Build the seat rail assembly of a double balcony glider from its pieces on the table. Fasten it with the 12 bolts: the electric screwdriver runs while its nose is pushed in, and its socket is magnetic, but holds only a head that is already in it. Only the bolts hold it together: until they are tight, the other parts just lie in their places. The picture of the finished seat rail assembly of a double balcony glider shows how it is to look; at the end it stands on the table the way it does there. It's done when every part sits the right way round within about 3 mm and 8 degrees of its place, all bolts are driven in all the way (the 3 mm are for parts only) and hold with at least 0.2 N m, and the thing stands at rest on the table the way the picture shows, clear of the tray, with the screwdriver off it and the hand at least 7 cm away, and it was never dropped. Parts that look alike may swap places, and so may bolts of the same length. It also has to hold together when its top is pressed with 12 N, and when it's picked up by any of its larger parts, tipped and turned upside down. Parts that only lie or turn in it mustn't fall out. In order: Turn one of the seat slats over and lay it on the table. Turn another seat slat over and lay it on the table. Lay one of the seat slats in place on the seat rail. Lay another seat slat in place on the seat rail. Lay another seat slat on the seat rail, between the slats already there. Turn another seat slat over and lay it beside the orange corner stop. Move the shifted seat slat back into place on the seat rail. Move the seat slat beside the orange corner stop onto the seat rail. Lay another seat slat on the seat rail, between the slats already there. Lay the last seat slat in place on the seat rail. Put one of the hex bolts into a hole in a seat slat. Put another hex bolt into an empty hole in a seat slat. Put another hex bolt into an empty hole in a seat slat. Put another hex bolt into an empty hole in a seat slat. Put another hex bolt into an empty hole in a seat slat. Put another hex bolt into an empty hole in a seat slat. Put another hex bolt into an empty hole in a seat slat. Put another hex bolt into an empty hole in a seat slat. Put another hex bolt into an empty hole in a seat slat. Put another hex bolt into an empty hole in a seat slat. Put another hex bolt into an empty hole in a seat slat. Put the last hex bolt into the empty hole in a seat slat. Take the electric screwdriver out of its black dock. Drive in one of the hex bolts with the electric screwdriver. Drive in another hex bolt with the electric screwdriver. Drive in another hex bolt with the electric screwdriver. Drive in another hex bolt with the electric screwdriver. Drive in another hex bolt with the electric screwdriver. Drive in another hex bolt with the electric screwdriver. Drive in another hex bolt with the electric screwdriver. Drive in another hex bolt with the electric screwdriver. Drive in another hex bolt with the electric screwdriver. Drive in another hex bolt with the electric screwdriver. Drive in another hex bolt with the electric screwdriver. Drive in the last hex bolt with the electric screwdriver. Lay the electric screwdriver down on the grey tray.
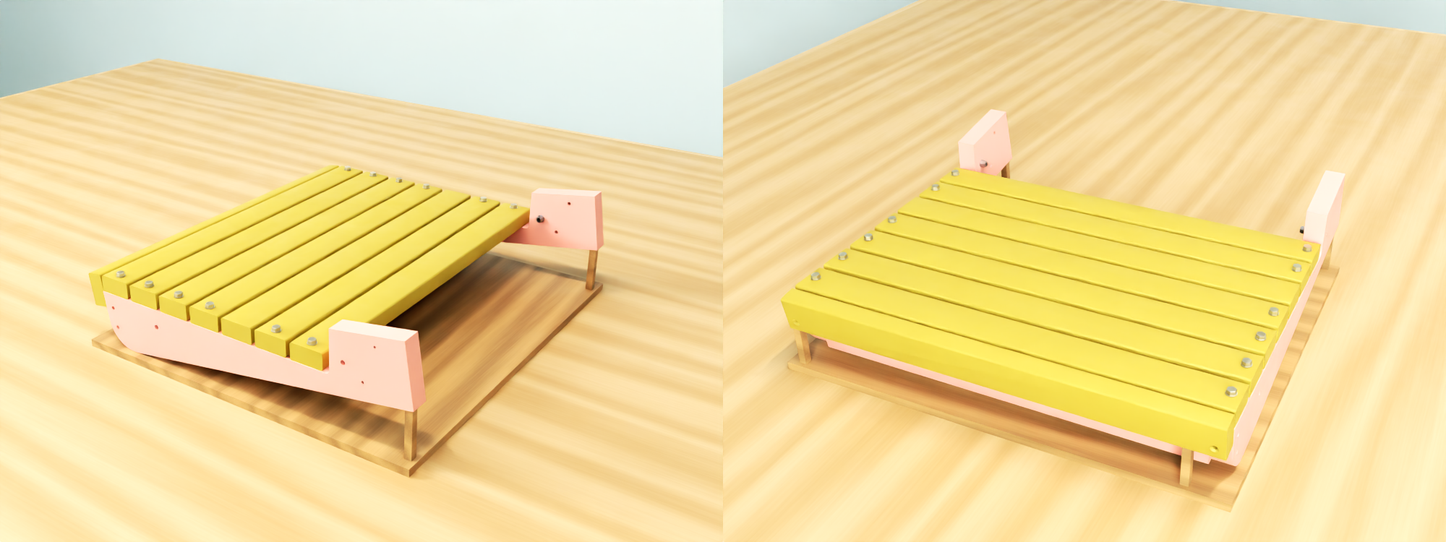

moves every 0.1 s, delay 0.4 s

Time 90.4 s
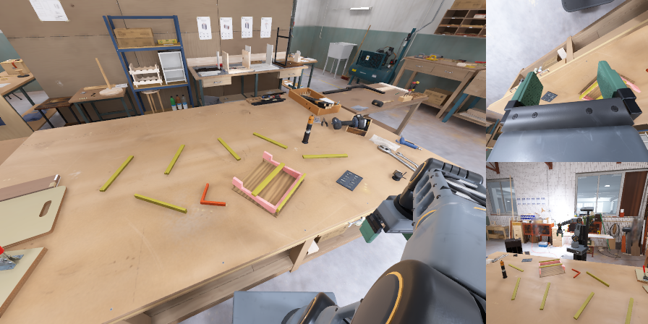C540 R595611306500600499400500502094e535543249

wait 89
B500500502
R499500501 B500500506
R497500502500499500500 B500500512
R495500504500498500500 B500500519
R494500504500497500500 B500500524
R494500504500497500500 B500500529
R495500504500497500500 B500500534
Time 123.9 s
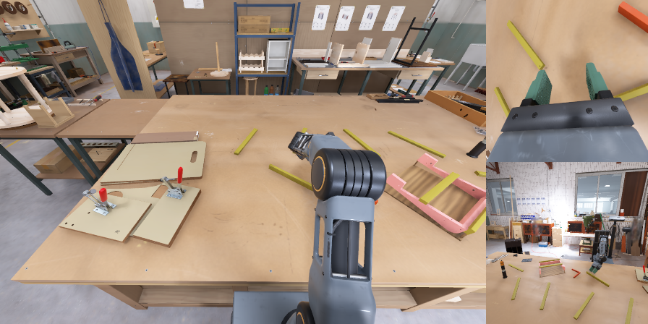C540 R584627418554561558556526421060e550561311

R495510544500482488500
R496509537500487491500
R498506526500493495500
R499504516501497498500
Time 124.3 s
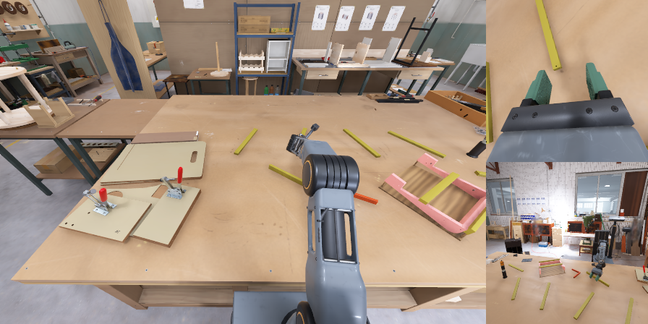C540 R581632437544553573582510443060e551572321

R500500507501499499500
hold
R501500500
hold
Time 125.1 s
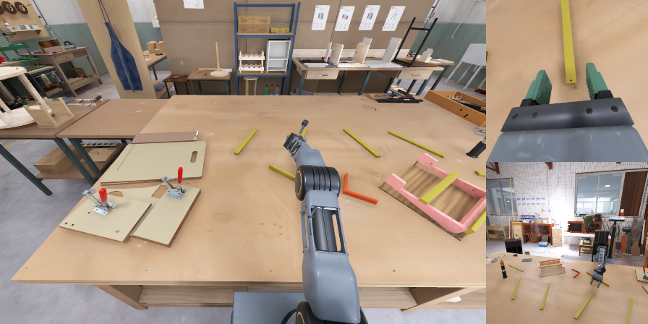C540 R579636452537548579591500458060e553589331

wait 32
R501502500
R501506501
R502513504500500500486
R504521508500501500500
R505526511
R504527512500501501500
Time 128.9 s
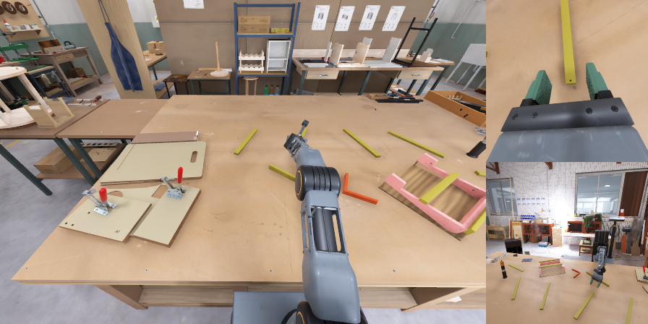C540 R579637452537548579591499458060e553590331

R503523510
R502517508
R502511505
R502506503
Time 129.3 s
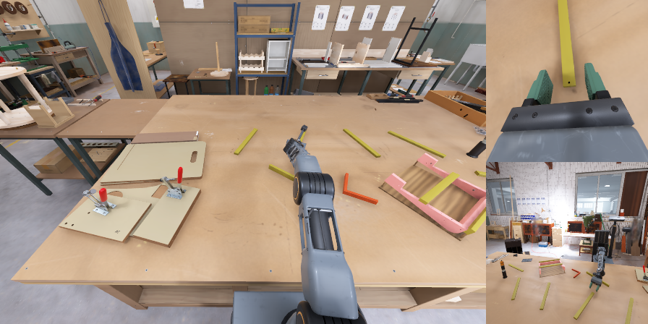C540 R581647456538549579590500456047e554602335

R501502501
hold
hold
hold
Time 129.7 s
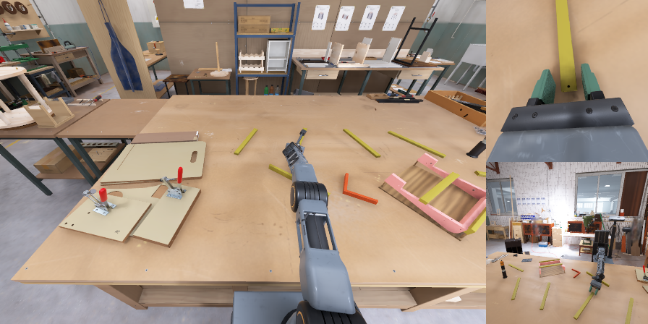C540 R582653459538549578590500456046e554612337

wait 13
R500501500
R500502500500501499500
R500503500
hold
hold
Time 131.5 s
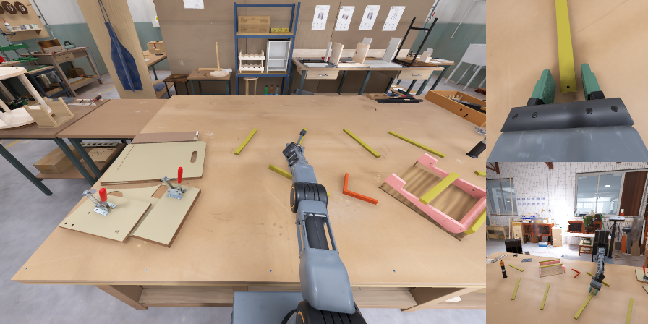C540 R582653459538549579590500456046e554612337

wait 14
R500501501500500500497
hold
hold
R500501500499501500497
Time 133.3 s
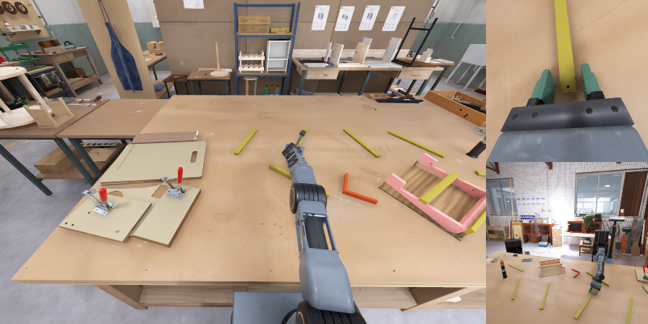C540 R582653459539548578589500455046e554613337

hold
R501501500500500500497
hold
R501501500500500500497
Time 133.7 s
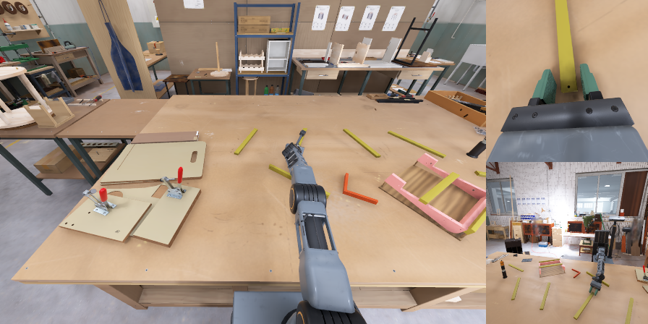C540 R582653459539548578589500455040e554614337

hold
R501501500500500500497
hold
R501501500500500500497
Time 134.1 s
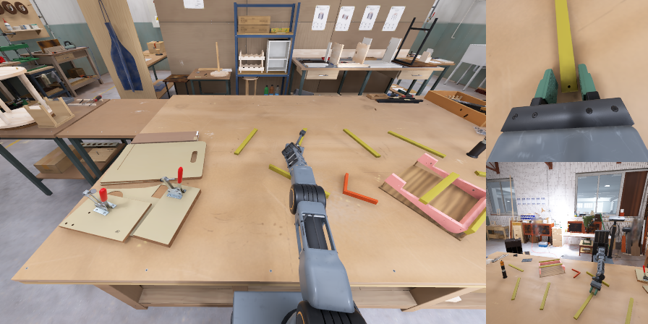C540 R582653459539549578589500455035e554614337

hold
R500501500500500500497
hold
R500501500500500500497
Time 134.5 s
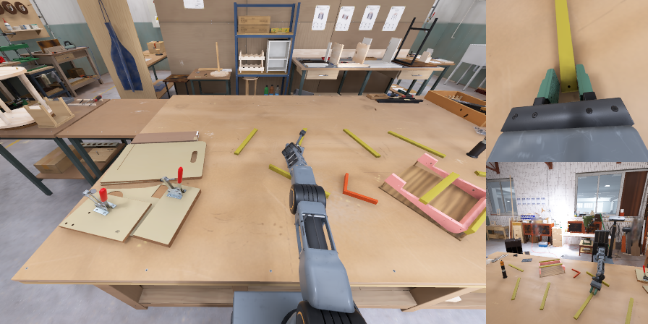C540 R582653459539549578589500455028e554614337

hold
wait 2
R500498499
R500493497
R498483494
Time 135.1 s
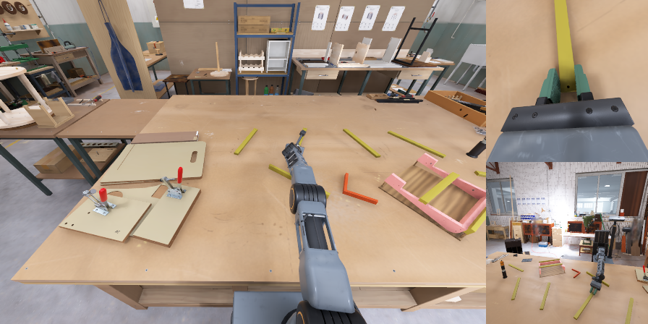C540 R582653459539548578589500455026e554614337

R496473490
R494465487500500500497
R492458484
R491453482
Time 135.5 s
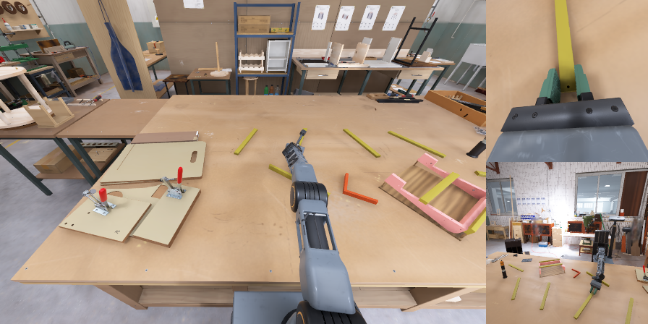C540 R582650458539549578589500455026e554607336

R490452482
R490453483
R491453483
R491452483
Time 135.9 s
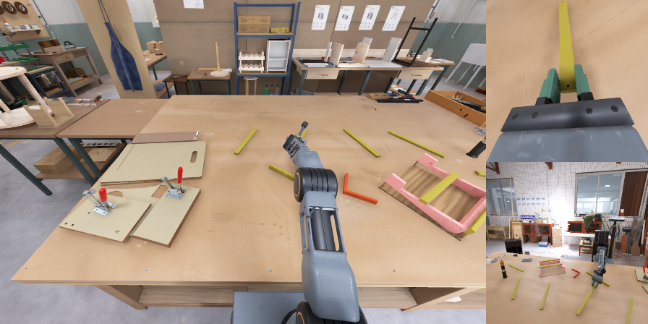C540 R578633451539548578589500455026e552587330

R491451482
R491450482
R491450481
R492452482
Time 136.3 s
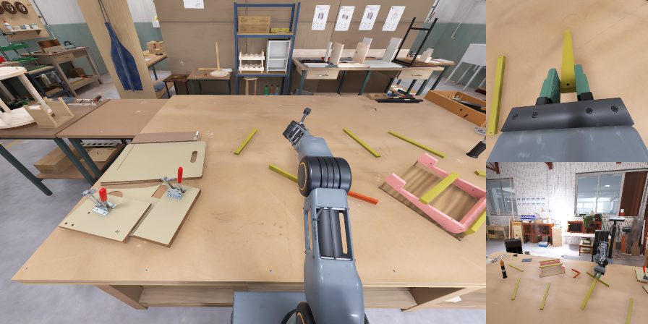C540 R574613444539549578589500455026e549572321

R494452483
R496458482499502502500
R498465480498505505500
R501475477497508509500
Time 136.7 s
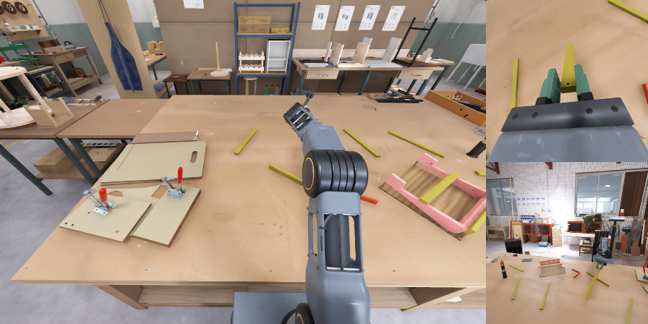C540 R571594436539549578589500455026e548564314

R503484474496512513500
R506492471494515516500
R508498470493518519500
R510502468492519521500
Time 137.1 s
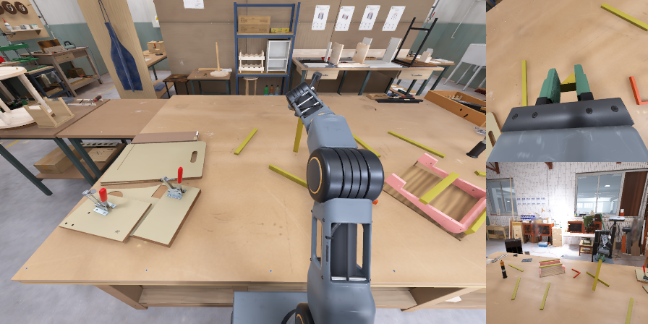C540 R569576426540554574586505449026e547556305

R509504467492519522500
R509504466492519522500
R509505465491519523500
R508506464491519523500
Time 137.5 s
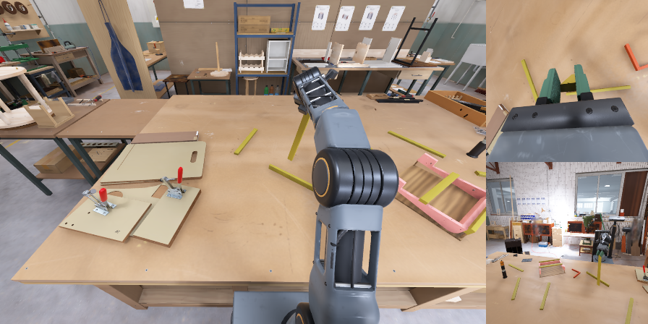C540 R572574415540569560570519431026e547554301

R508505464491519523500
R508505464490518523500
R509506465490518524500
R508506465490517524500
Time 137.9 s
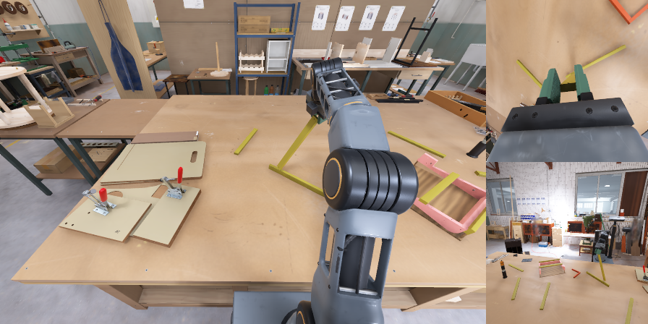C540 R576576398525589539535529411026e551551297

R506506464490515524497
R506506464491514523500
R507507466491513523500
R511508470492511520500
